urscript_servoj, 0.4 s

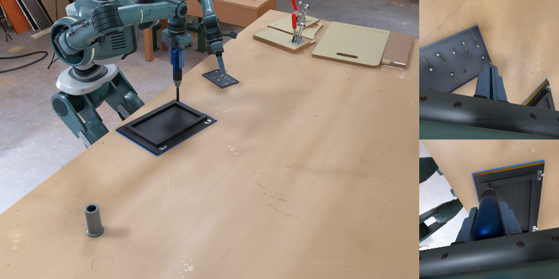R joints 124 18 -104 105 -59 81 0, 368 -22 197, 0 -2 -100, 99 -17 0, 35. L joints 102 74 -110 129 -108 56 93, 428 244 65, 43 -22 -88, 44 -80 42, 2. Torso joints 265. Base. Camera 1247 -1395 991, -39 72 -58, 88 48 2
servoj([2.1690, 0.3224, -1.8165, 1.8373, -1.0296, 1.4184, -0.0009]) # right
rq_move(174) # right
servoj([1.7780, 1.2891, -1.9226, 2.2542, -1.8846, 0.9802, 1.6217]) # left
rq_move(251) # left
set_torso([0.265])
set_base([0.000, 0.000, 0.0000])

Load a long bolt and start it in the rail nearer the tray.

servoj([2.1630, 0.3223, -1.8215, 1.8422, -1.0362, 1.4100, 0.0011]) # right
rq_move(255) # right
servoj([1.7328, 1.4116, -1.9233, 2.2970, -1.9450, 0.7430, 1.3562]) # left
rq_move(255) # left
